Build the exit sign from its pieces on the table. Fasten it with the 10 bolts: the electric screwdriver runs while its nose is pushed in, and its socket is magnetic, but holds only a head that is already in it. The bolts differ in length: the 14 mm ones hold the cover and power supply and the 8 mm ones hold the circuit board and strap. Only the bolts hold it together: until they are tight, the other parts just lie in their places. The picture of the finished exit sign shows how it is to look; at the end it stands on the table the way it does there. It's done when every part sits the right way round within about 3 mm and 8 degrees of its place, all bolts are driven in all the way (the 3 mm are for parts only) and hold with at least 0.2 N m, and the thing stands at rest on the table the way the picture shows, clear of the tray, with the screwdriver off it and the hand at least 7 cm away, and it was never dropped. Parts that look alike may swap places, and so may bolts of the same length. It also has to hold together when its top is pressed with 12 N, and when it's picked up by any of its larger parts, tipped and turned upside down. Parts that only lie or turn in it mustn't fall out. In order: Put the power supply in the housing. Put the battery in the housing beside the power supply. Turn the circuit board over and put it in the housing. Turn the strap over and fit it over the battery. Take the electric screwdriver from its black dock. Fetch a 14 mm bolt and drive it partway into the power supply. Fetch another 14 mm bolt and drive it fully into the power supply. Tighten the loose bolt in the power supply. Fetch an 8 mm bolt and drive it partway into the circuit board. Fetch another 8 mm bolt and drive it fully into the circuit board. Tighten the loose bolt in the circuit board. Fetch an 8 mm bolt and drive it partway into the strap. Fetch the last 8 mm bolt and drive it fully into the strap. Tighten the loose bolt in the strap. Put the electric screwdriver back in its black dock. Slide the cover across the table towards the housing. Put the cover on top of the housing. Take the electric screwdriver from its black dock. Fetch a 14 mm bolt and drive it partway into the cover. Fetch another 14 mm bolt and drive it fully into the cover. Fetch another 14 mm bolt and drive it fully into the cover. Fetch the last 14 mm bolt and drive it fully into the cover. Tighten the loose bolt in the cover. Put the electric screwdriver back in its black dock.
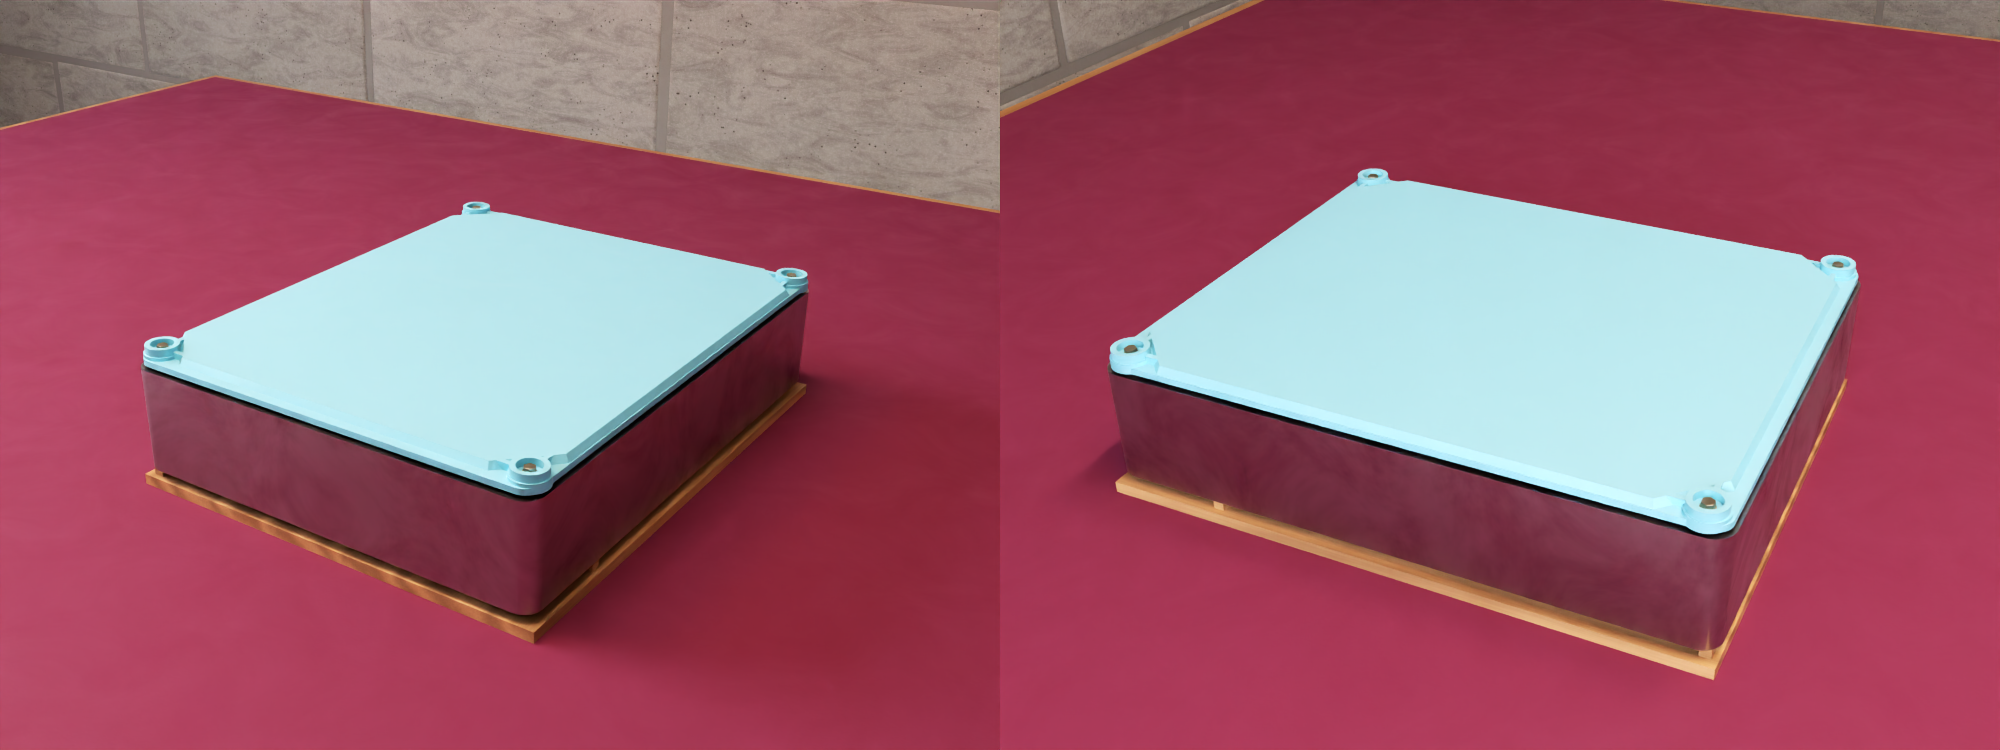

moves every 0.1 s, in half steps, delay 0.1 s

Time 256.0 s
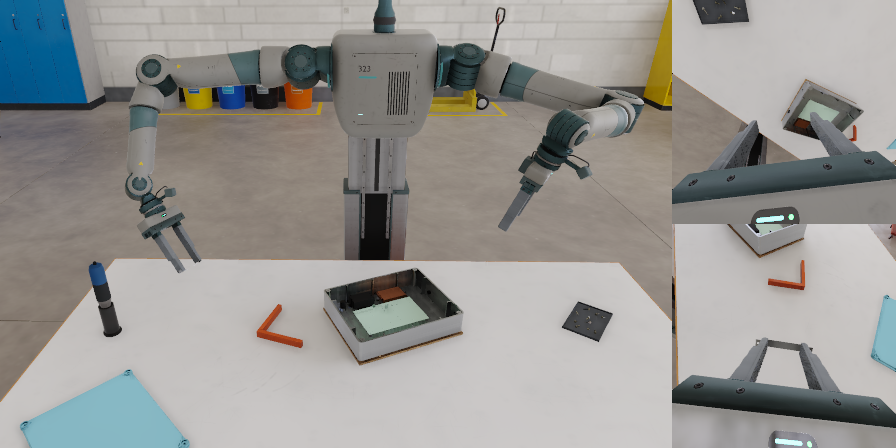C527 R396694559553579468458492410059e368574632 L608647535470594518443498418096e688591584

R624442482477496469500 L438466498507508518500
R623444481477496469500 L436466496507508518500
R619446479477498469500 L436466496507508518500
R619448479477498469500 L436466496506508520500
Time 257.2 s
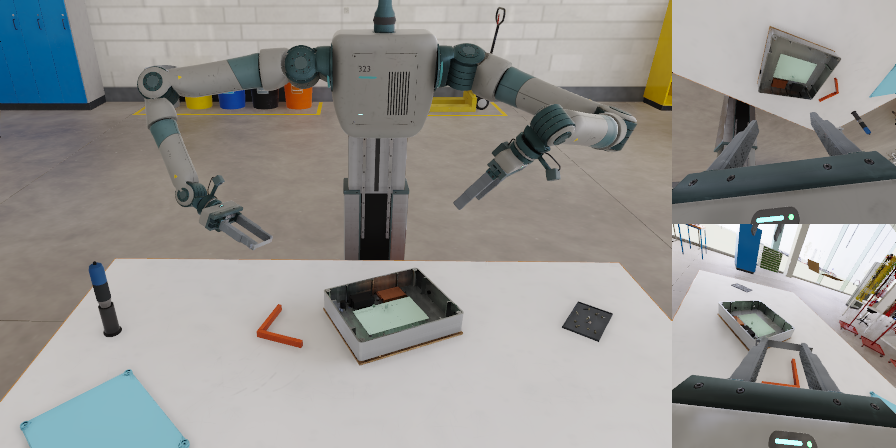C527 R450671551581532451455480413059e369582629 L579632533448580532436489424096e676597567

R538484495493498490500 L483488500501502507500
R541482495491498492500e504532501 L482488499501502507500
R544478495490500490500e506540511 L479486499501502507500e489498486
R548476497491500489500 L477484500501502507500
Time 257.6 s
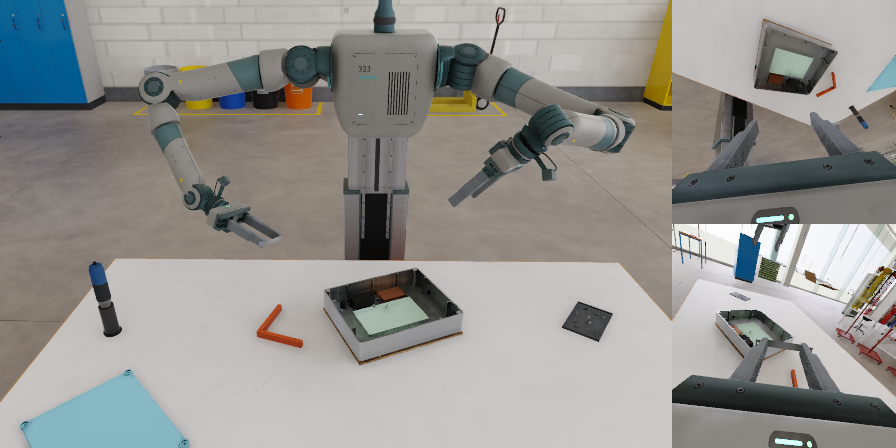C527 R456669550583525450455479413059e369586628 L576630532446577533435487425096e675598566

R548476497490500487500e510546518 L477482500501502507500
R548476497490500487500 L477484500501502507500
R562470494487500485500e517568523 L470482499503504511500
R585460491483500480500 L458476497503504514500
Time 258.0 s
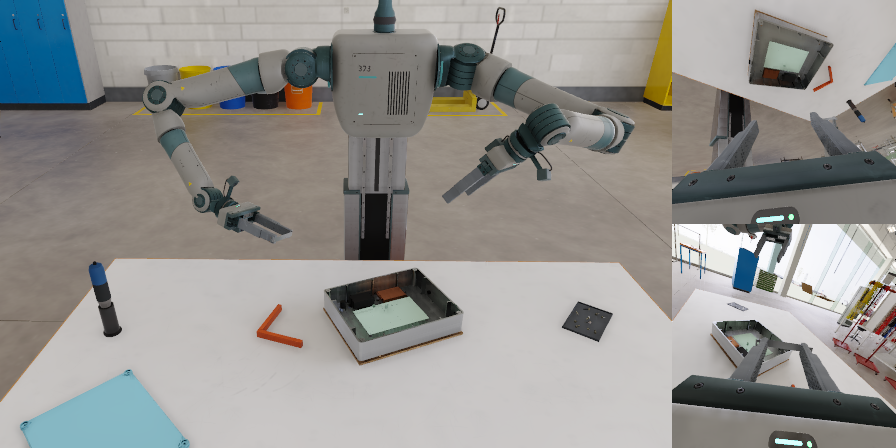C527 R464665549585517450453478414059e371593631 L572628532443575535435485426096e673597563

R605450488480500475500e540620531 L445472496504506518500
R613444488477500472500e554636534 L436466496504506518500
R616440488476500470500e570650538 L436466496506506520500
R614440486476502470500e587654535 L438466498504504521500
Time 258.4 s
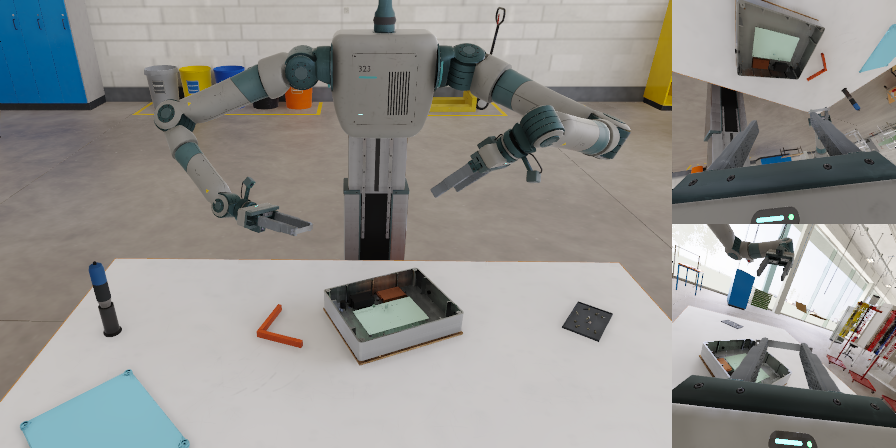C527 R480658547586500449451475417059e376610635 L564623531438568538434481427096e668600559

R616438485476502470500e603656532 L439474502503504520500
R616442485476502470500e619654525 L442484505504504518500
R616444488476502470500e636650519 L449498512503504514500
R614446489477502472500e650644516 L458508514
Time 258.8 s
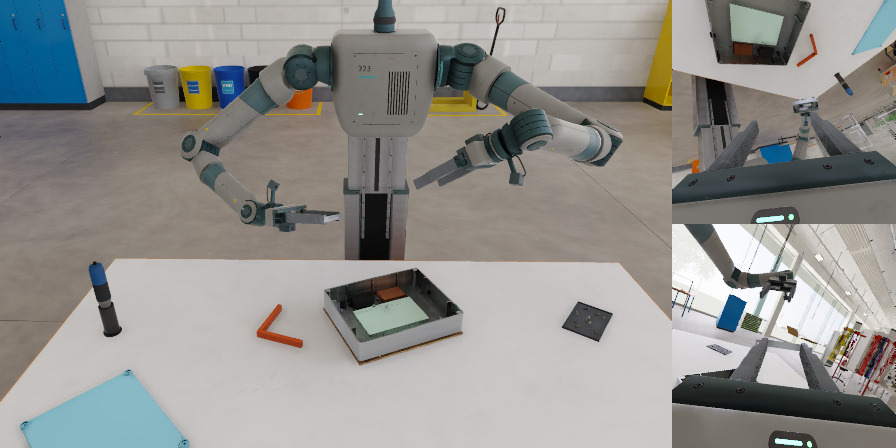C527 R499648544584478450446473421059e392636641 L553619530432560542434475429096e662603555

R613448491477502472500e664634513 L470514516
R612448489477502472500e677622509 L479514516
R603450492479502473500 L485510513
R590456494481502476500 L489508509
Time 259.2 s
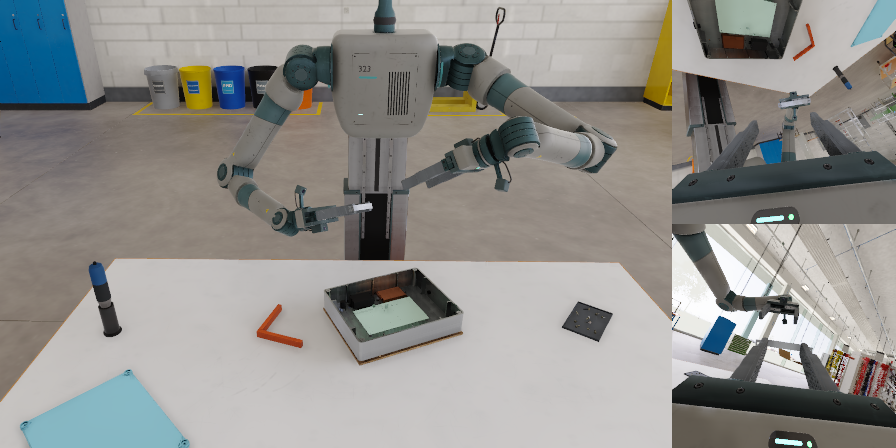C527 R518640542578458453440472425059e419660644 L547621532430557543435474429096e659606554

R568466497486502483500e606546489 L492504506
R547476498490502487500 L492502506
R527486501e554518500
R513492501 L494500506
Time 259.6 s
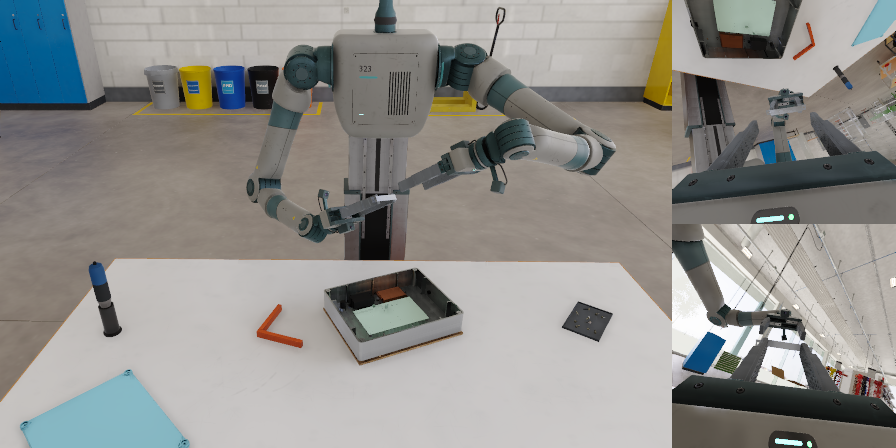C527 R532633541571445457436473428059e439670643 L546622533430557543435473429096e658607554

R507496501499500499500e523508500
hold
hold
R499498501
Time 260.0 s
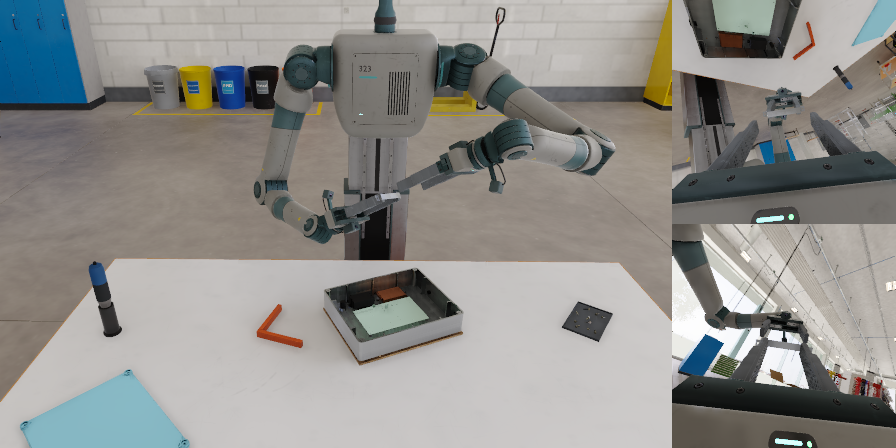C527 R534633541570443458435473429059e444671643 L545623534430557543435473429096e658607554

hold
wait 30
L492506509
L479518519499500501500
L465530527497500503500
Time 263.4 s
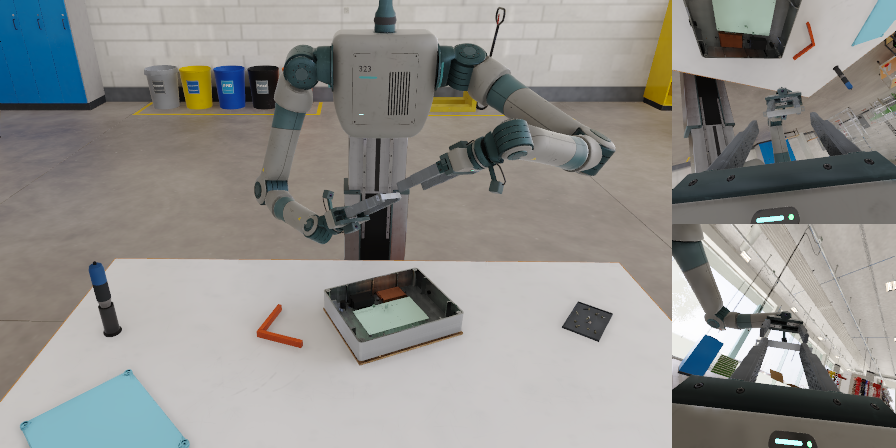C527 R534632541570443457435473429059e444671643 L545623534430557543435473429096e658607554

L456538533
L455538531
L458532529
L466524523499500501500
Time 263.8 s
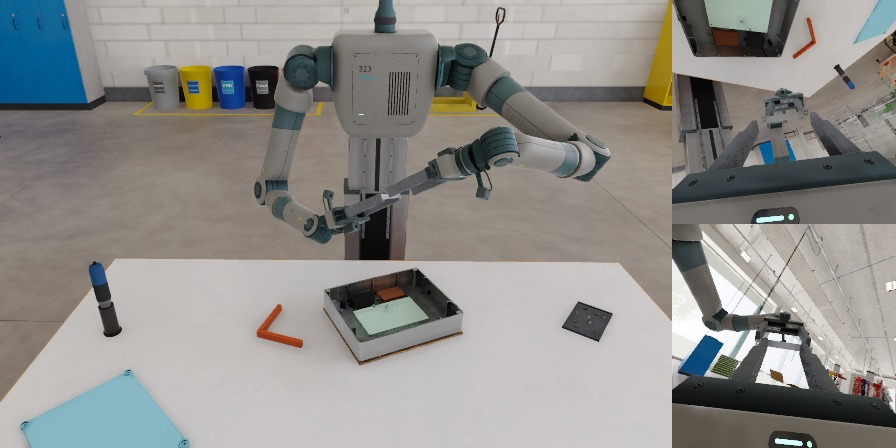C527 R534632541570443457435473429059e444671643 L539629538430557542435472429096e655612554

L476516516
L486510511
L490506507
hold
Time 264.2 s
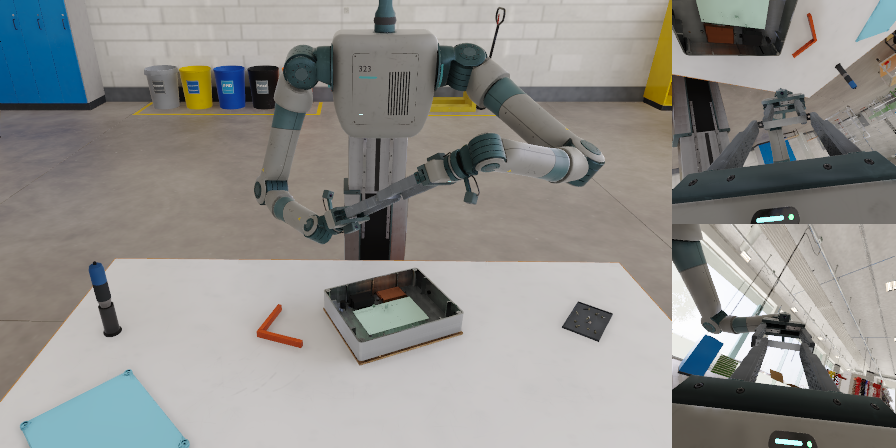C527 R534632541570443457435473429059e444671643 L534632541429557542435471430096e653615554

hold
hold
L500500503
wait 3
L499498501500500500497
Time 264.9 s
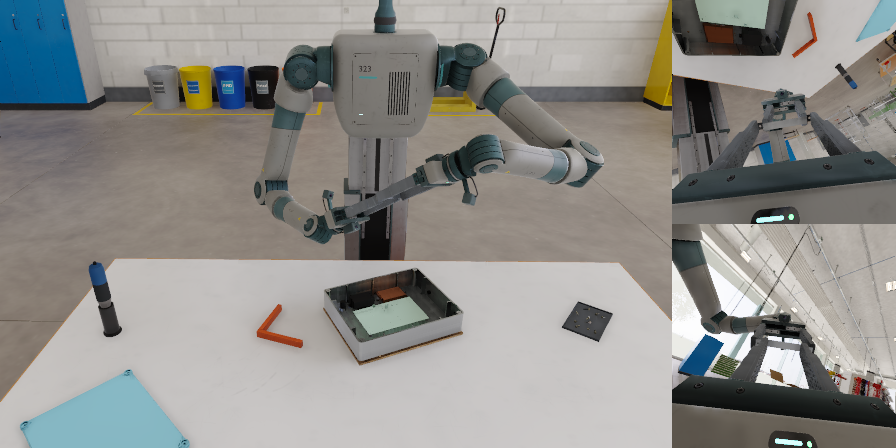C527 R534633541570443458435473429059e444671643 L533633541429557542435471430096e653615554

hold
L499498501500500500497
hold
L500498503500500500497
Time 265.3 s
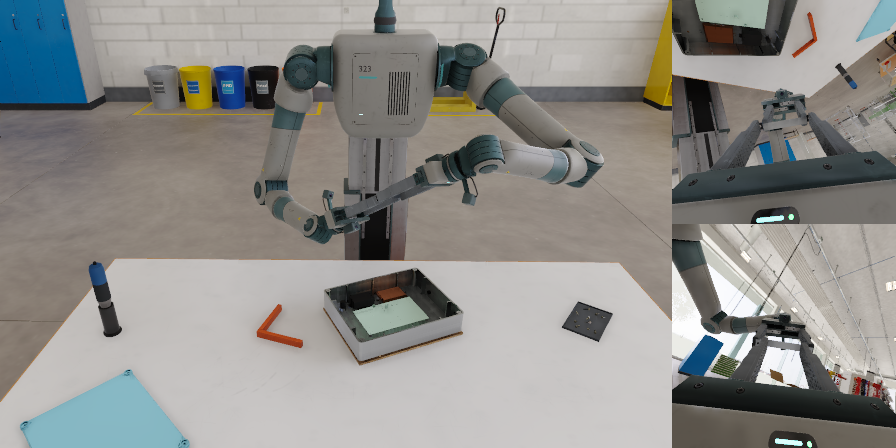C527 R534632541570443458435473429059e444671643 L533633541429557542435471430090e653615554

hold
L500498503500500500497
hold
L500500503499500499497
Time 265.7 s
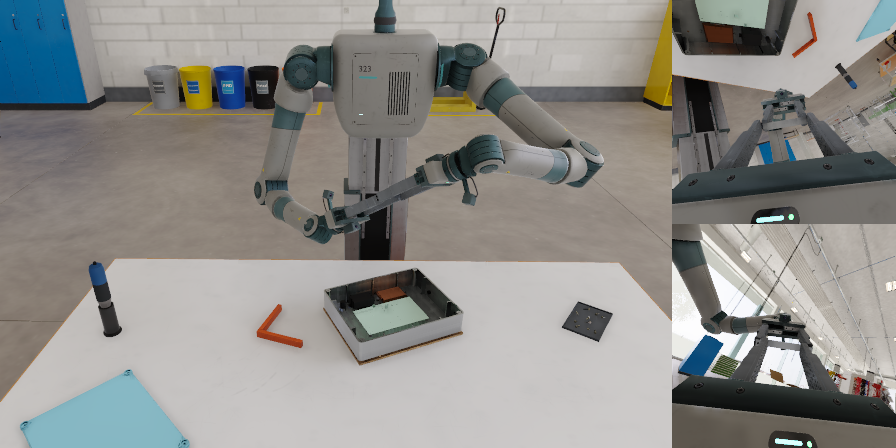C527 R534632541570443458435473429059e444671643 L533633541429557542435471430084e653615554

hold
hold
L499500504500500500500
L499498504500500500497
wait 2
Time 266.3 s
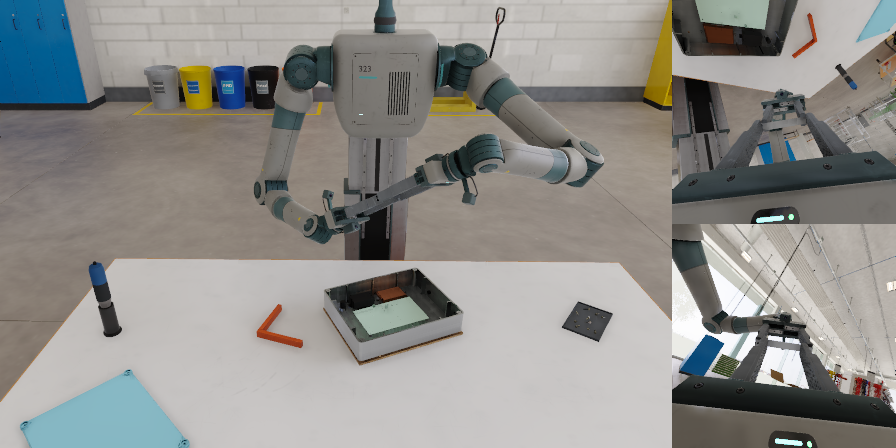C527 R534633541571443458435473429059e444671643 L533633541429557542435471429082e653615554

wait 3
L500500503
hold
R499498501501500499490
hold
R499498501500500500497
R500498503
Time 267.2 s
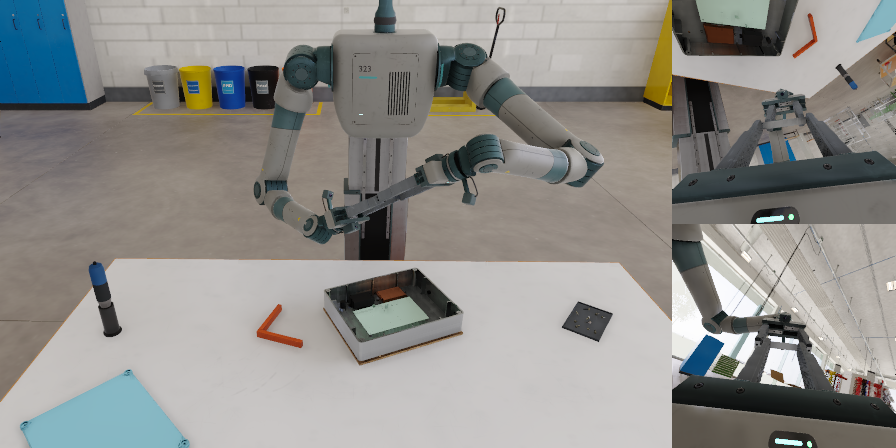C527 R534633541571443458436473429049e444671643 L533633541429557542435472430082e653615554

R494502506
R485510513
R470522521
R456532530
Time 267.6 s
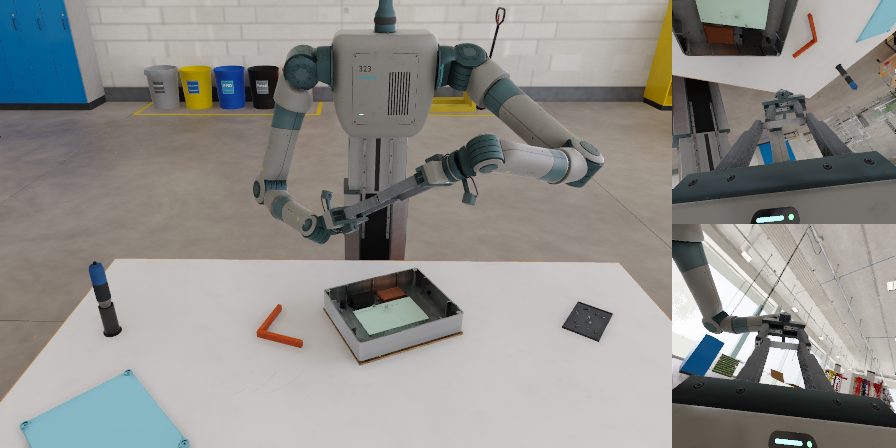C527 R532634542571443458436473429050e443671644 L533633541429557542435471430082e653615554

R448540533
R447542534
R455536529499500499500
R470522519
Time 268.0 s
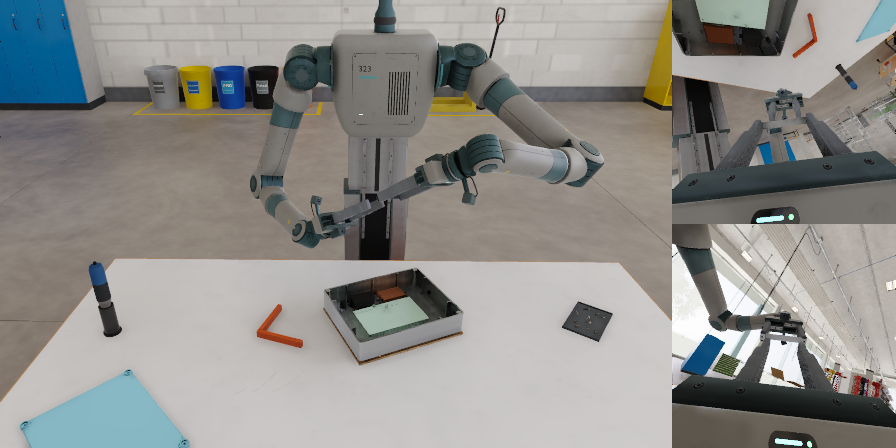C527 R524640547571444458436473429050e440669651 L533633541429557542435471430082e653615554

hold
hold
L500498503
hold
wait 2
